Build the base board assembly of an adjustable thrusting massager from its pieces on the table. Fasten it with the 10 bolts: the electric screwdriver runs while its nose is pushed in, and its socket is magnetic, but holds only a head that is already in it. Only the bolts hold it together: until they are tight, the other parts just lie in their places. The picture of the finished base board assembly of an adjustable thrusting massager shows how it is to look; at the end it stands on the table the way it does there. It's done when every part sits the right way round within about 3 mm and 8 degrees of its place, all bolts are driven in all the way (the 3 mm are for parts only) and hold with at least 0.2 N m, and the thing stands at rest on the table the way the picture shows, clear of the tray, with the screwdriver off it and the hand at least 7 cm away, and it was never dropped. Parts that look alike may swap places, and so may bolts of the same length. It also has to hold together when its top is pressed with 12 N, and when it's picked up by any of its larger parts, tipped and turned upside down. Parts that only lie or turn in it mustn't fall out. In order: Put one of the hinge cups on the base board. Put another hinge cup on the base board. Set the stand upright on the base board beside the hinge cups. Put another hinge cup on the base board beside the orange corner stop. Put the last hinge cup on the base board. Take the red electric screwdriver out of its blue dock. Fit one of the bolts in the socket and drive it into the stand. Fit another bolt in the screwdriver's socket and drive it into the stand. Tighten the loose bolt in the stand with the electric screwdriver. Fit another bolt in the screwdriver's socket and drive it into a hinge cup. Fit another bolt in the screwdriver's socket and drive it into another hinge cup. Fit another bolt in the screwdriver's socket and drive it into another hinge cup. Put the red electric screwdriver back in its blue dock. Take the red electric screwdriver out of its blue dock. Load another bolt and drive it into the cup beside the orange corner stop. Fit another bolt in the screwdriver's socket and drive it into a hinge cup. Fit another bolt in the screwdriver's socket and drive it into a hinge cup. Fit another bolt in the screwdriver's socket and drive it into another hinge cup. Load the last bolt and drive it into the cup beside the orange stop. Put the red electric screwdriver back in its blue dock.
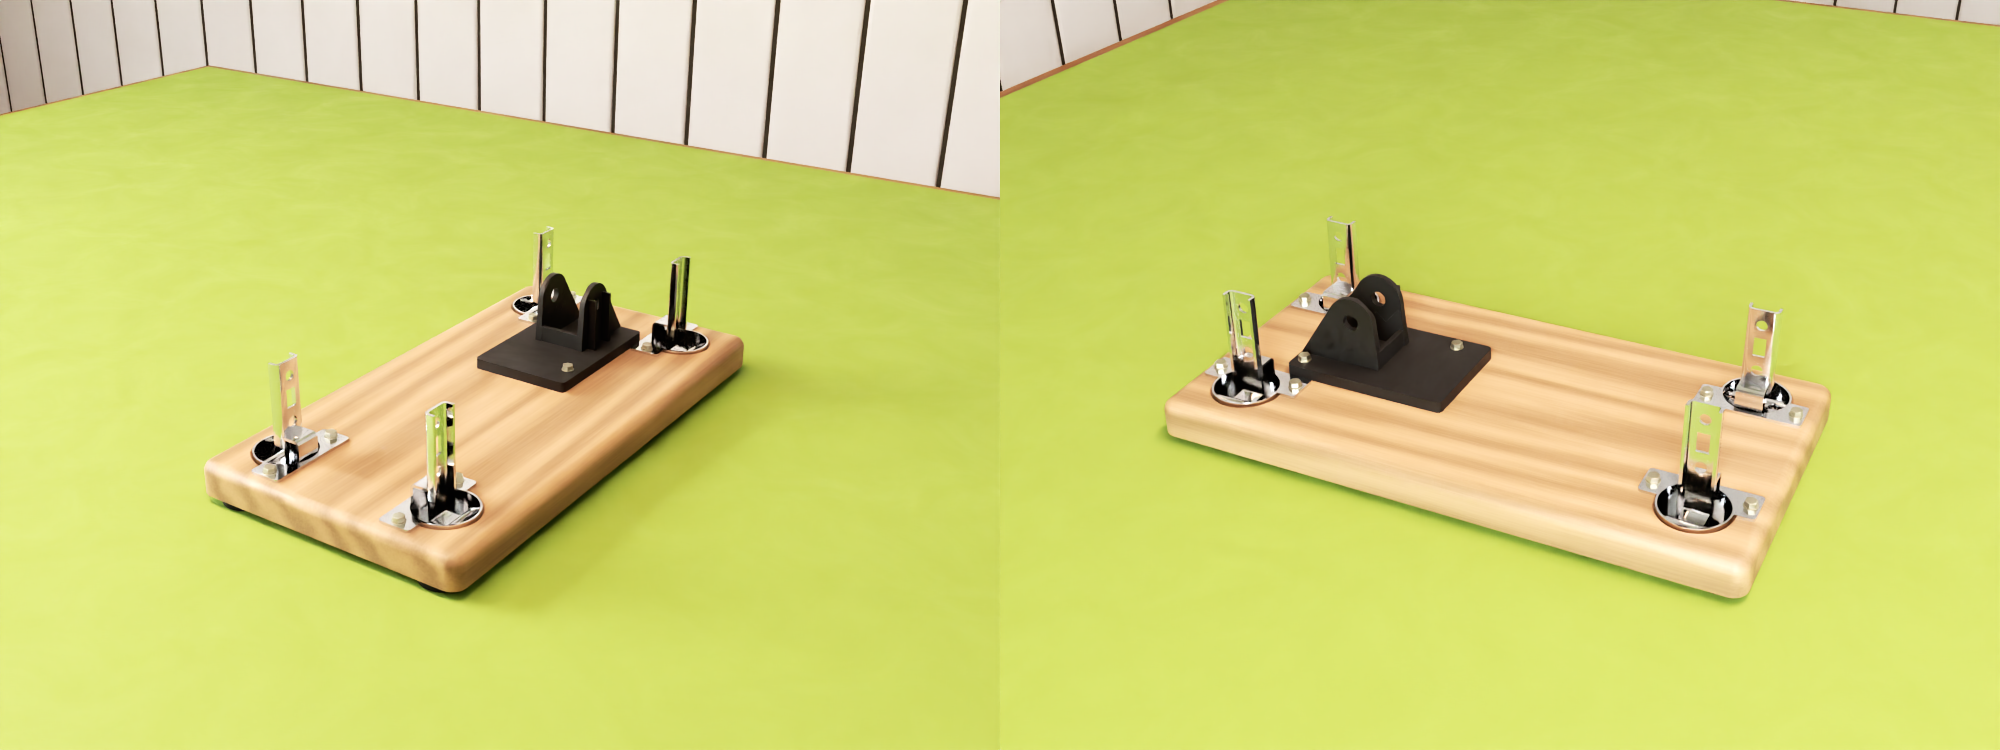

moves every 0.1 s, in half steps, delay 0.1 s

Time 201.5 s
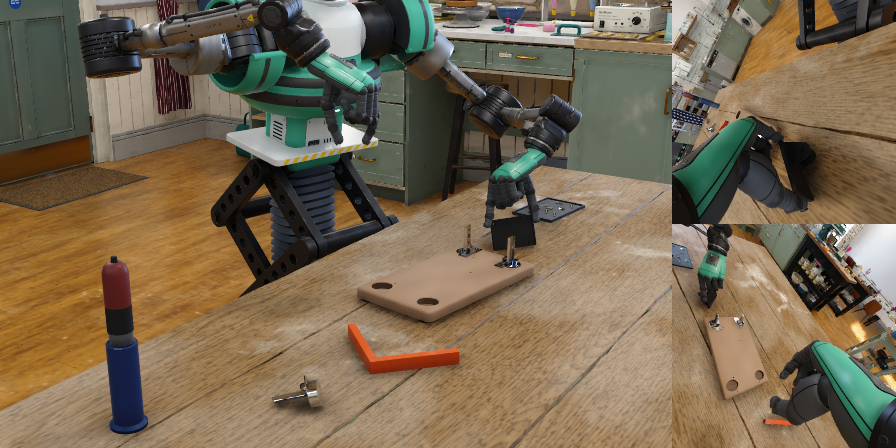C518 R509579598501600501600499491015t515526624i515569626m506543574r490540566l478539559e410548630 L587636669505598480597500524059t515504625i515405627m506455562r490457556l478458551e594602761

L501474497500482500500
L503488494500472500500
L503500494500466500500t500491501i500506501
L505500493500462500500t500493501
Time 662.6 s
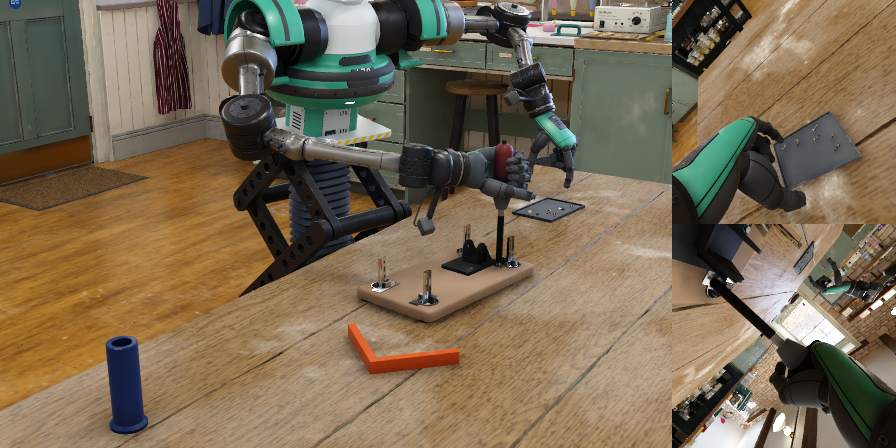C518 R589607621593506464534518592000t535564603i520537569m505536569r491531566l479529565e464587656 L620633735487599511423483561051t515499624i515408625m506457574r490459566l479461560e611560828

hold
hold
Rl498510483
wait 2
Rl499510483
R500500500
R497504499500500500500i501506488
R497508499499500498500
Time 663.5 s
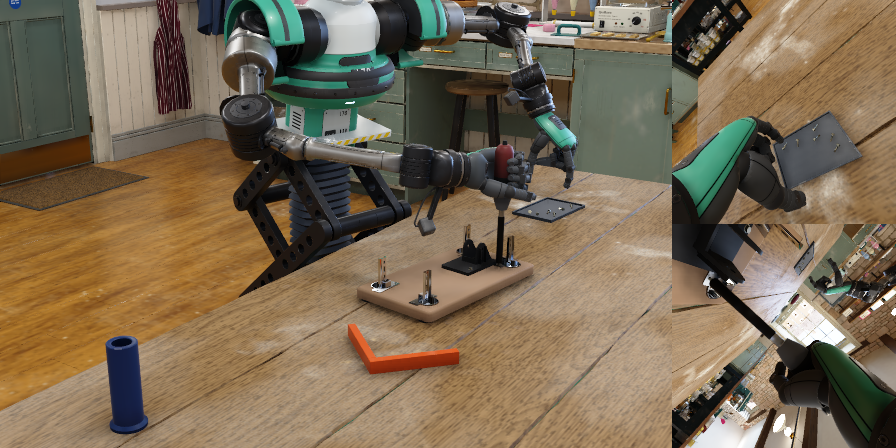C518 R590607621593506464534518592000t535564603i520537569m505536569r491531566l479529565e465587656 L620633735487599511423483561051t515499624i515408625m506457574r490459566l479461560e611560828

R497512499
hold
R500510500
R500512500499500498500
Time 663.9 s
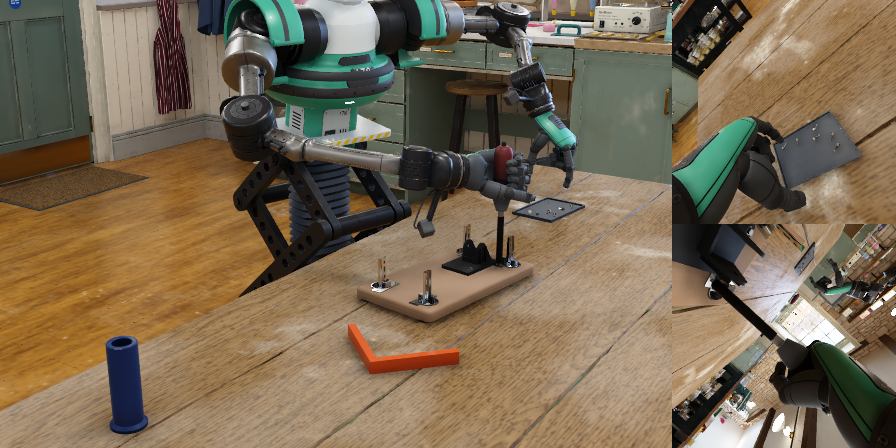C518 R589608621593505464534518592000t535564603i520537569m505536569r491531566l479529565e465588656 L620633735487599511423483561051t515499624i515408625m506457574r490459566l479461560e611560828

hold
hold
R499512498
hold
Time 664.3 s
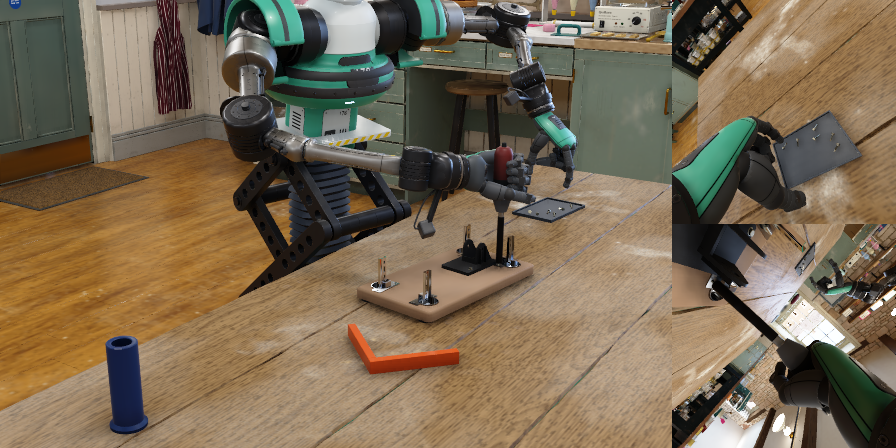C518 R589608621593505464534518592000t535564603i520537569m505536569r491531566l479529565e465588656 L620633735487599511423483561051t515499624i515408625m506457574r490459566l479461560e611560828

hold
R500512500
R500512500498500497500
hold
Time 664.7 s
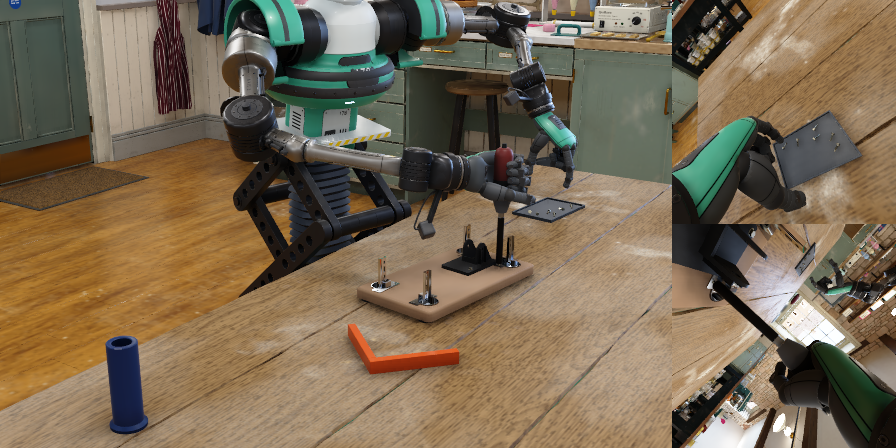C518 R589609621593506464534518592000t535564603i520537569m505536569r491531566l479529565e465588656 L620633735487599511423483561051t515499624i515408625m506457574r490459566l479461560e611560828

Rl500510483
hold
R500512500
hold
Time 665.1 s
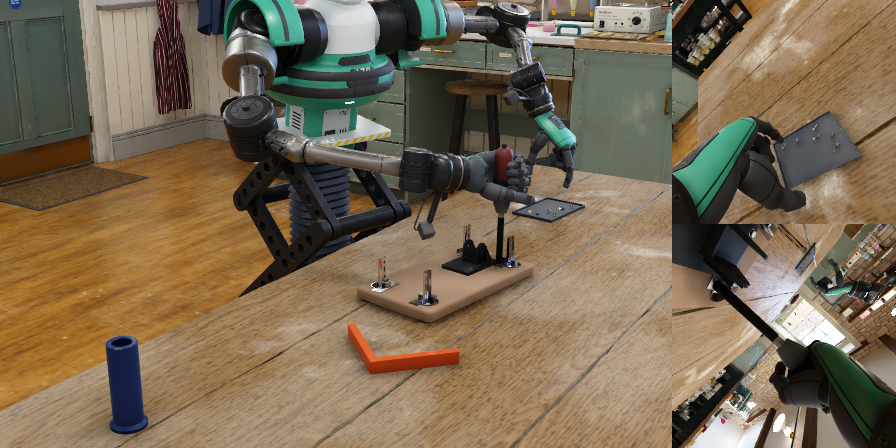C518 R589609621593505464534518592000t535564603i520537569m505536569r491531566l479529565e465588656 L620633735487599511423483561051t515499624i515408625m506457574r490459566l479461560e611560828

Rl499510483
R497512499
hold
R500512500
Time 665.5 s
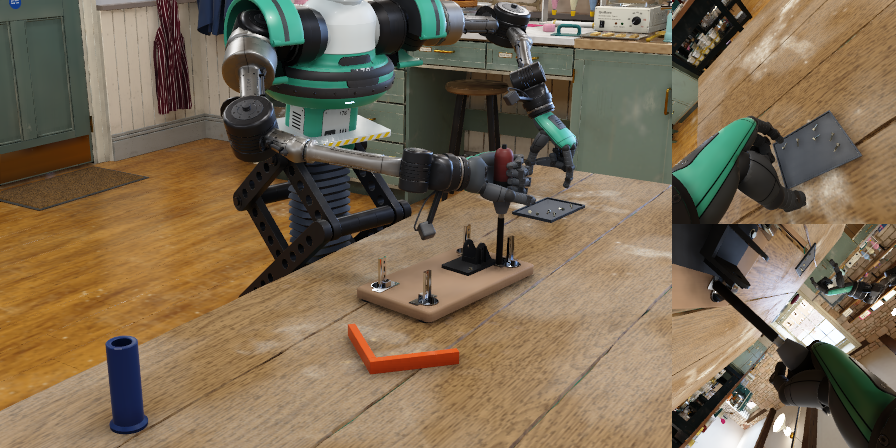C518 R589609621593505464534518592000t535564603i520537569m505536569r491531566l479529565e465588656 L620633735487599511423483561051t515499624i515408625m506457574r490459566l479461560e611560828

R500512500
hold
R499514498
Ri500506488
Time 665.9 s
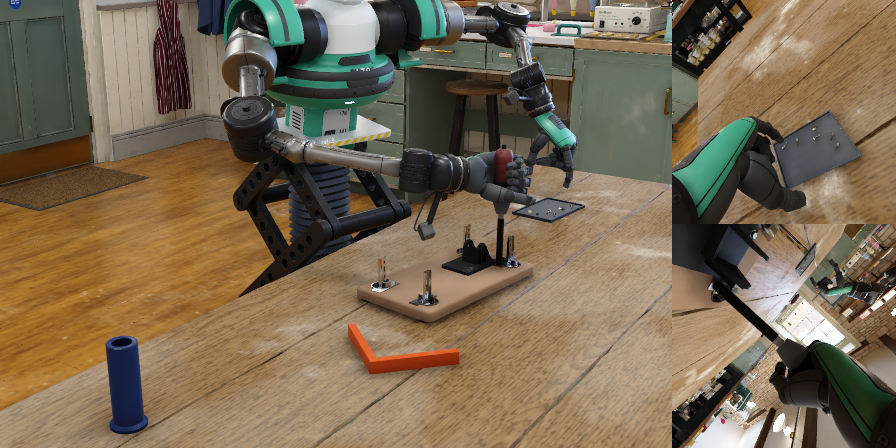C518 R589609621593505464534518592000t535564603i520537569m505536569r491531566l479529565e465588656 L620633735487599511423483561051t515499624i515408625m506457574r490459566l479461560e611560828

hold
R500512500
hold
hold
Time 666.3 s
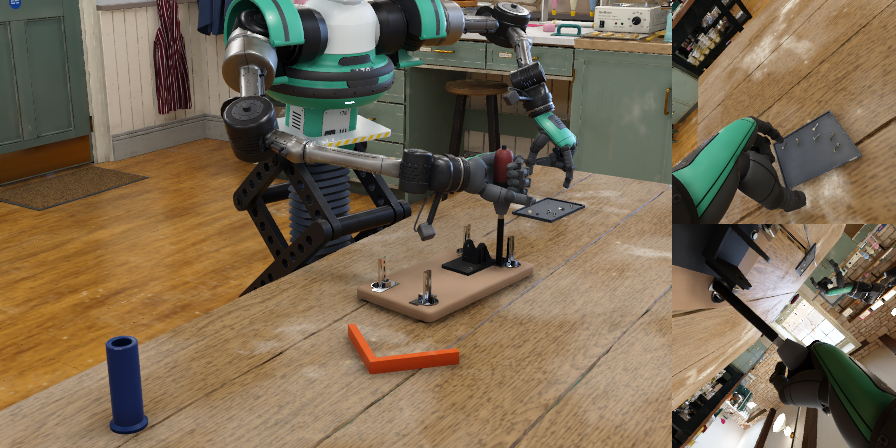C518 R589609621593505464534518592000t535564603i520537569m505536569r491531566l479529565e465589656 L620633735487599511423483561051t515499624i515408625m506457574r490459566l479461560e611560828

R498512501499500498500
hold
R500512500500500500500
hold
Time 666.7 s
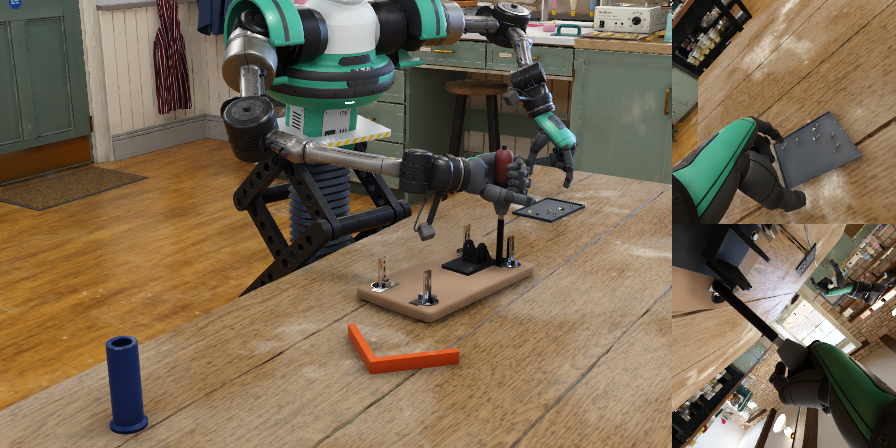C518 R589609621593506464534518592000t535564603i520537569m505536569r491531566l479529565e465588656 L620633735487599511423483561051t515499624i515408625m506457574r490459566l479461560e611560828

R498512501
R496514500i501506488
hold
R497514499
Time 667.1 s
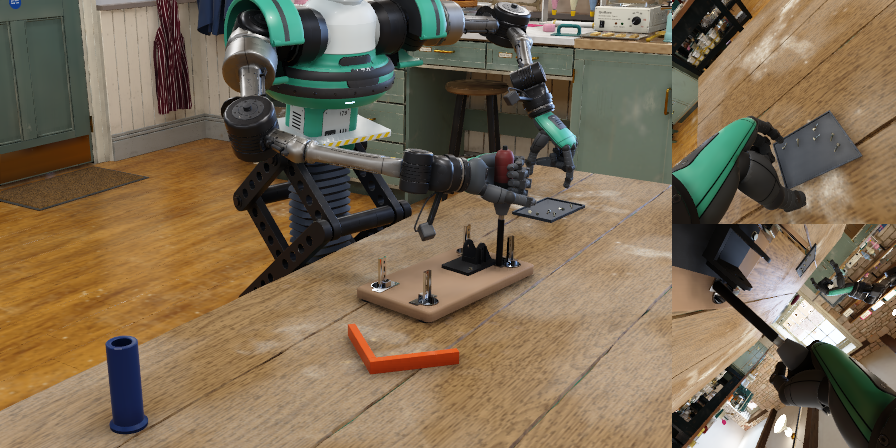C518 R590610621593506465534518592000t535564603i520537569m505536569r491531566l479529565e465588656 L620633735487599511423483561051t515499624i515408625m506457574r490459566l479461560e611560828

hold
hold
hold
Rl499510483
Re503532517
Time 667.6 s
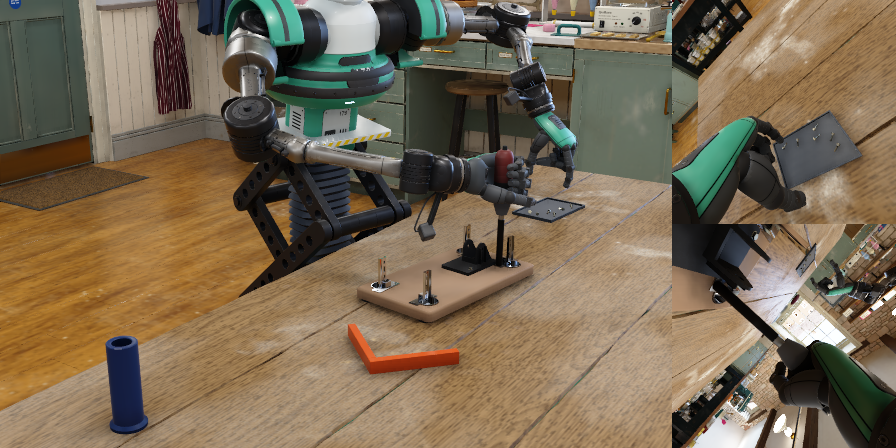C518 R590610621593506464534518592000t535564603i520537569m505536569r491531566l479529565e465588656 L620633735487599511423483561051t515499624i515408625m506457574r490459566l479461560e611560828

hold
hold
hold
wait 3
R496508493505500497500
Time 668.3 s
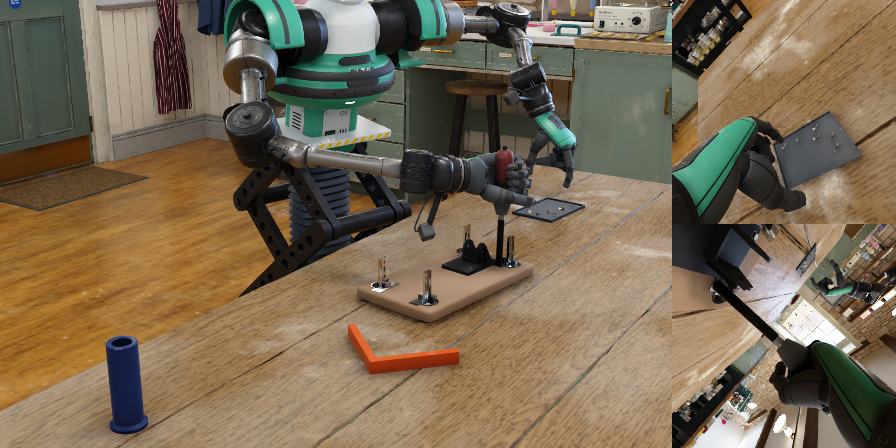C518 R590610621593506464534518592000t535564603i520537569m505536569r491531566l479529565e466592658 L620633735487599511423483561051t515499624i515408625m506457574r490459566l479461560e611560828

R493502483511500496500m501507489
R488500475518502492500
R485502469524502489500
R484508468526500490500i501506488
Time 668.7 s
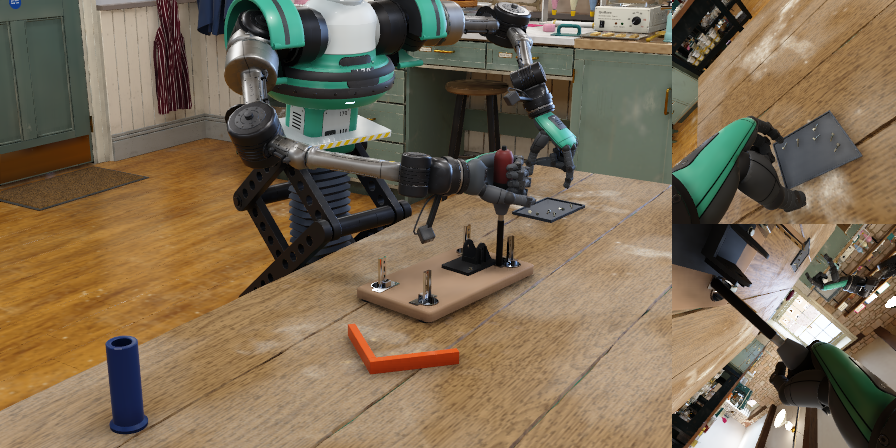C518 R589609618593506464535510593000t535564603i520537569m506536569r491531566l479529565e467592658 L620633735487599511423483561051t515499624i515408625m506457574r490459566l479461560e611560828

R485510469526500490500m500507489
R485512469525500491500
R484514472525500491500m499507489
R488512479518500495500
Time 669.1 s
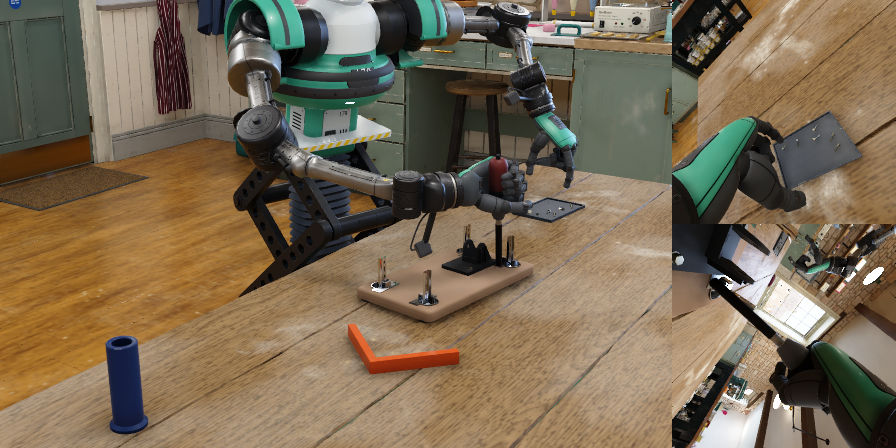C518 R586610611594505465535490593000t535564603i520537569m506536569r491531566l479529565e472593659 L620633735487599511423483561051t515499624i515408625m506457574r490459566l479461560e611560828

R494508490510500497500
R497500495
R497492495
R495480491
